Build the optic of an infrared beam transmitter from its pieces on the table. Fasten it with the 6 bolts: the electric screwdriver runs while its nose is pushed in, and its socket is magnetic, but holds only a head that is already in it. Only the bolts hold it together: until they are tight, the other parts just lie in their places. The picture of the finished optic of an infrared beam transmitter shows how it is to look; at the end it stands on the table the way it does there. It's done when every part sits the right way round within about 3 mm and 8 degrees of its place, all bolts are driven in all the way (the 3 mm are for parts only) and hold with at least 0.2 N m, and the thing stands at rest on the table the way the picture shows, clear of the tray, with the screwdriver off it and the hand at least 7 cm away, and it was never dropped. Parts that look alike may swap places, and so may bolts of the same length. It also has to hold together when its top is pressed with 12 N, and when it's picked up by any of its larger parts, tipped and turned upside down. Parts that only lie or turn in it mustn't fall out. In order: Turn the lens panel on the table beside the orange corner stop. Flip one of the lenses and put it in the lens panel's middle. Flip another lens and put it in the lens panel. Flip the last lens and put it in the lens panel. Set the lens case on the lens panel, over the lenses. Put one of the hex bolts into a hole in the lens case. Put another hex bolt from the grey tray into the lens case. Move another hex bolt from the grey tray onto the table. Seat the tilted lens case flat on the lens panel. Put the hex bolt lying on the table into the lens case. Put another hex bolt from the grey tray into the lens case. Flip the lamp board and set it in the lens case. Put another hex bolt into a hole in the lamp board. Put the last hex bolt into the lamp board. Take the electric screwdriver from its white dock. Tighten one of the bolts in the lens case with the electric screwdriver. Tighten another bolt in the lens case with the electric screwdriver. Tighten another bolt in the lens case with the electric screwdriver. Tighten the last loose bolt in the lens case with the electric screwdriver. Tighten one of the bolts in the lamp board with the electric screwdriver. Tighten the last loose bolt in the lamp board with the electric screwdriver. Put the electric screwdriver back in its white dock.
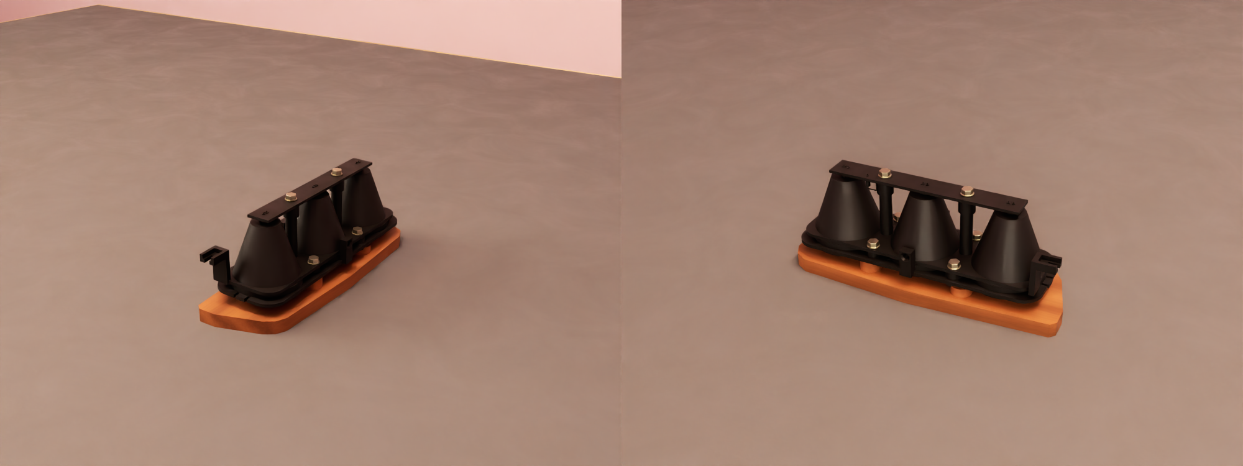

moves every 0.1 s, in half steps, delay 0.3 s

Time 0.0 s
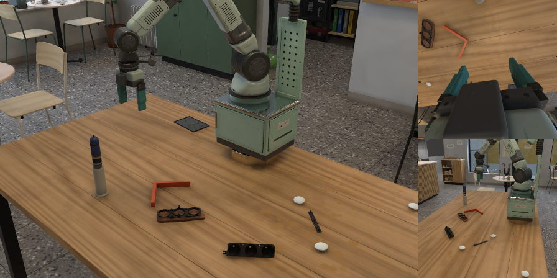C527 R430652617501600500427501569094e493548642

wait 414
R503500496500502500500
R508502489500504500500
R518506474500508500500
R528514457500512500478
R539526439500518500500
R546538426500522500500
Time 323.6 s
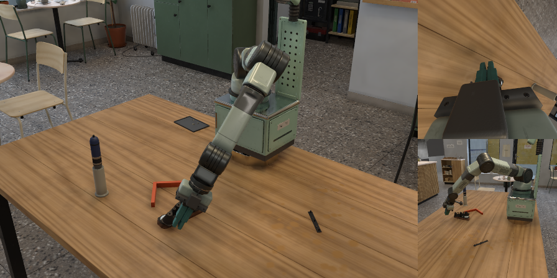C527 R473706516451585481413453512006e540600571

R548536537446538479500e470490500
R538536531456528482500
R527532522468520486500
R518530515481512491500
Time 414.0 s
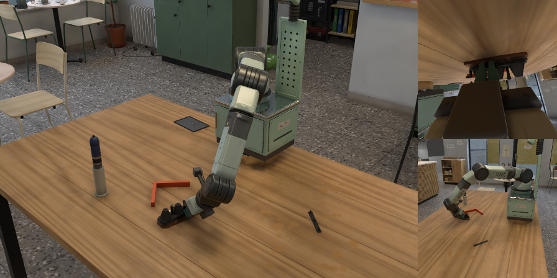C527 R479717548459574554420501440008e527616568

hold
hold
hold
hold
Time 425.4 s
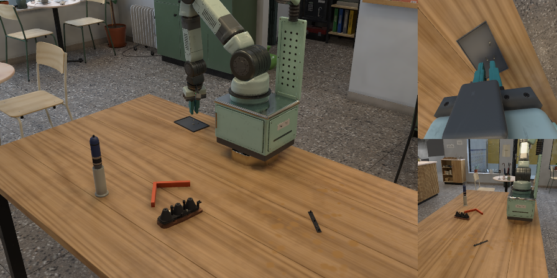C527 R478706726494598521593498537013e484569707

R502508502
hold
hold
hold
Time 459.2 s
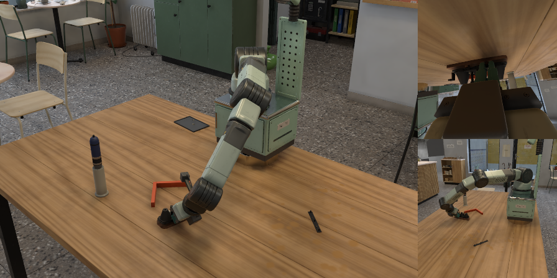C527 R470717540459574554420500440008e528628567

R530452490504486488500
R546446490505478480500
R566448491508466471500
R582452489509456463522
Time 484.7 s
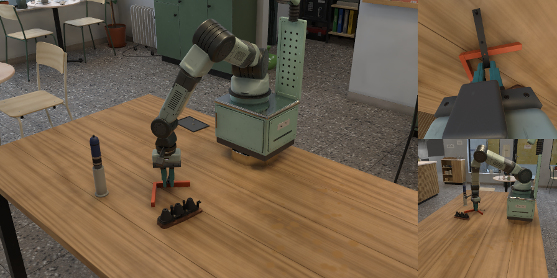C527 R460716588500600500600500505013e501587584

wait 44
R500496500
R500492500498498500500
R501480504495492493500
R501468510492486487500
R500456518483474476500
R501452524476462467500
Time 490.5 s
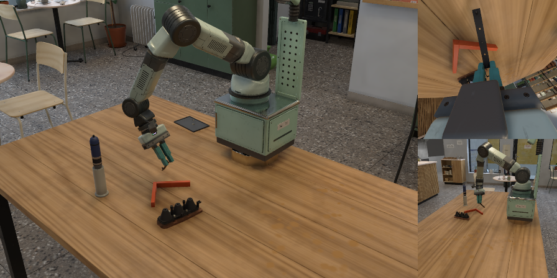C527 R461699599551581472574475562013e473582609

R499492524459482478500
R500498516472490486500
R501500506485496494500
R502502502494498497500
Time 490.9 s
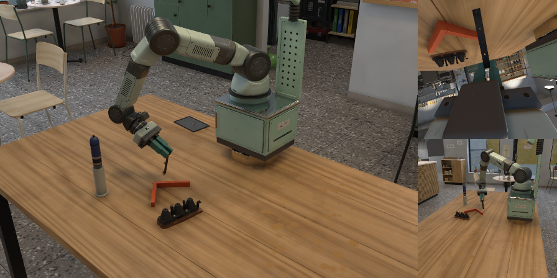C527 R460694607576551460550492586013e457594624

hold
R500500500
hold
hold
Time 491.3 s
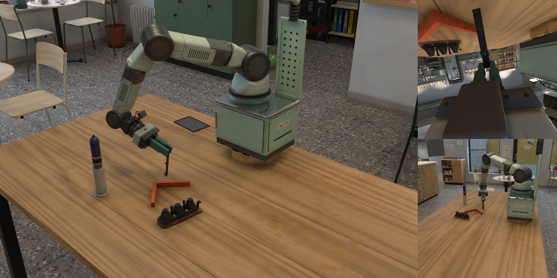C527 R460694609581540458546501589013e453600629

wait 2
R500502500
hold
R500504500
R500508500
R498510502
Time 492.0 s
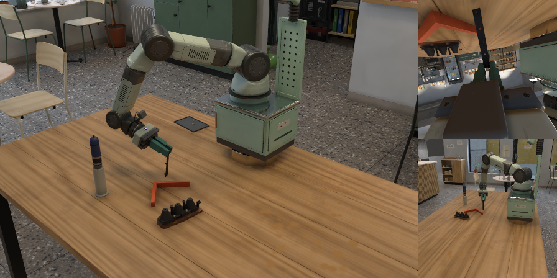C527 R460694609581540458546500589013e453600629

R494508503
R487506506
R483506510
R474506515503500504500
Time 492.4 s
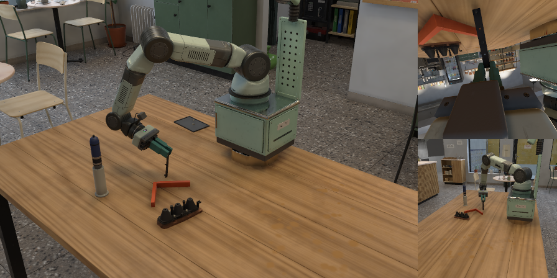C527 R460696609581540458546500589013e453601629

R465510520507500511500
R457514522509500519500
R454518524514500528500
R454522524521500539500
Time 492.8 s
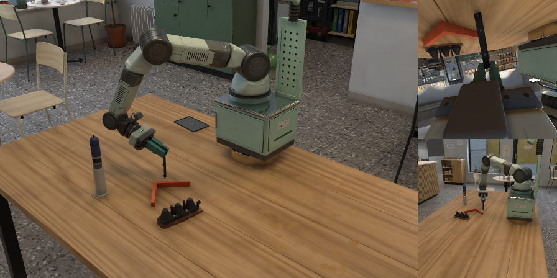C527 R457696611581541458546500589013e452603630

R455526522526500550500e531450466
R457528520529500554500
R461528519529500554500
R467530518529500554500
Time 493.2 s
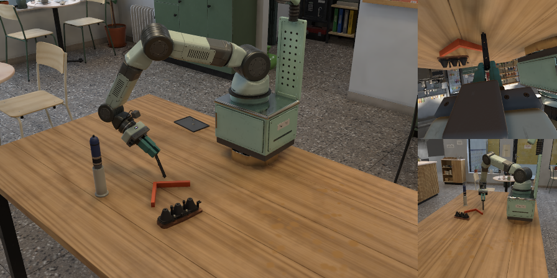C527 R448699615572558463546500589014e453599630

R469534518529500556500
R472540514527500554500
R474546513526500550500
R481546509521500541500
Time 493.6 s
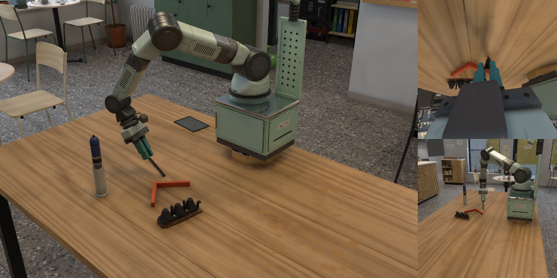C527 R440705620544587477546500589013e461589621

R485544506516500532500
R491538505511500520500
R494530503507500511500
R498522502503500506500
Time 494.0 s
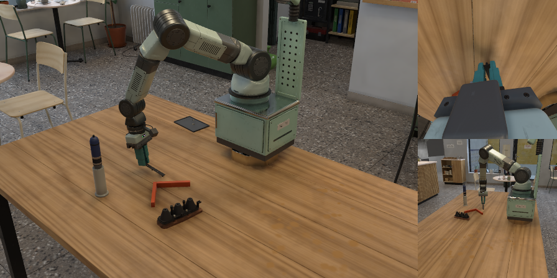C527 R434715623509600495546500589013e467585614

R498516502501500504500
hold
hold
hold
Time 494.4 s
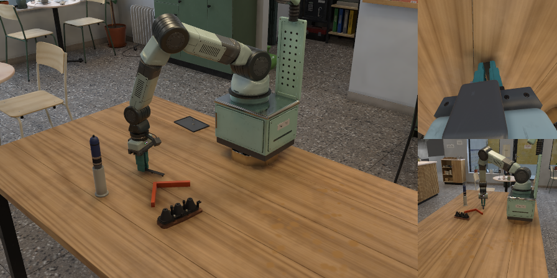C527 R433720623501600500546500589013e466588613

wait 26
R500498500
R501488496500498500500
R503474490500496500500
R507460479500492500500
R511450463500486500500
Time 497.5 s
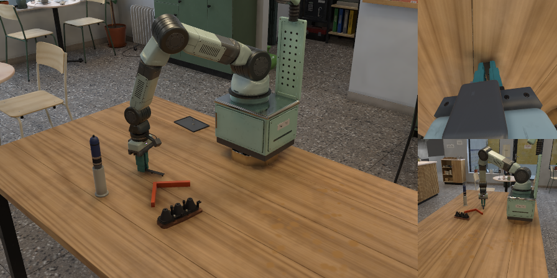C527 R433721623500600500546500589013e466589613

R516444442500478500500e556464461
R523444422500468500500
R530450409500464500500
R534458398500460500500
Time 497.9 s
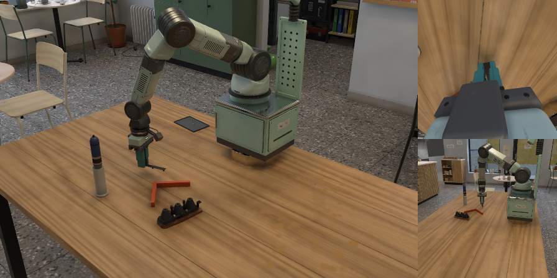C527 R434713619500600500541500591013e471583610

R537466392500456500500
R540472386500454500500
R542478387500456500500
R544482385500456500500
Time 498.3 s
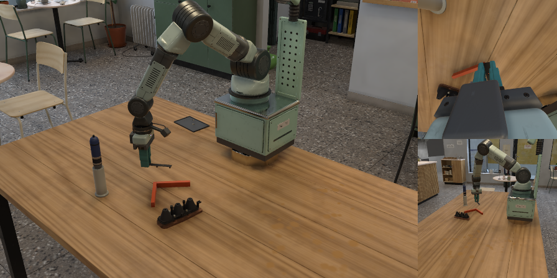C527 R441702598500600500513500599013e485576601

R546488383500454500500e552514461
R544494387500454500500
R545502389500454500500
R545508393500456500500
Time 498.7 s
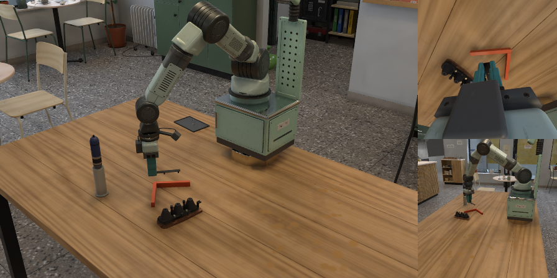C527 R449697575500600500480500598013e497576593

R539518406500462500500
R530528429498472500500
R523534449498480498500
R512530471500490500500
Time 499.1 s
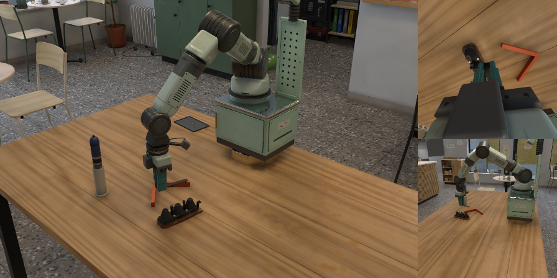C527 R458698553500600501451499587013e505581586

R506526485500494500500
R503518496
R500512500
hold
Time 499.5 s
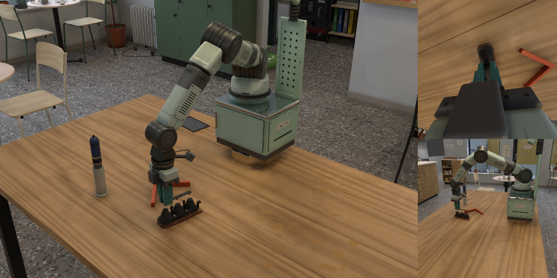C527 R462705543500600501440500580013e507588581

hold
hold
hold
hold
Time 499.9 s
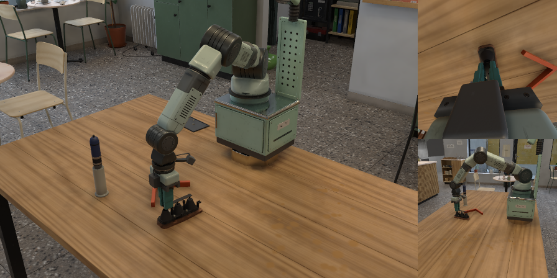C527 R463707543500600500439500580013e506590580

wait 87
R500502502
R500504502
R500508500498498502500
R500508500
R500508500
R500506500
R500506500
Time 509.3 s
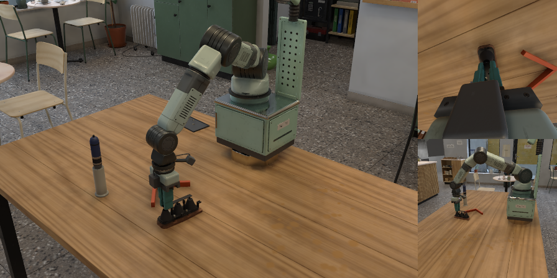C527 R462707543500600500439500580013e506590580

R500504500
hold
R500502500
hold
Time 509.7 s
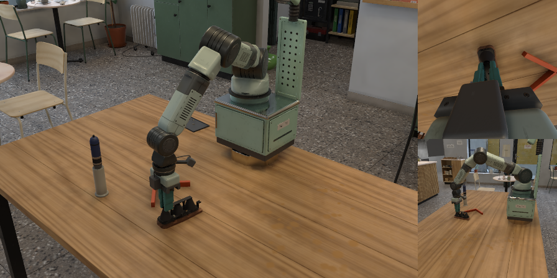C527 R462709543500600499439500579013e505591580

hold
hold
hold
hold
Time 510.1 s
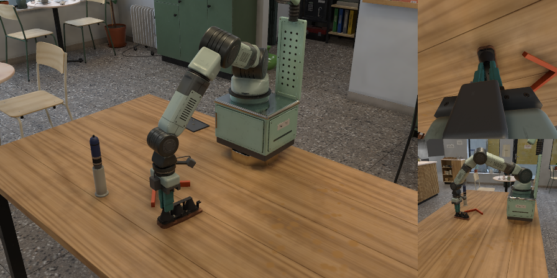C527 R463709543500600499439500579013e505591580

R500500500500500500507
hold
hold
hold
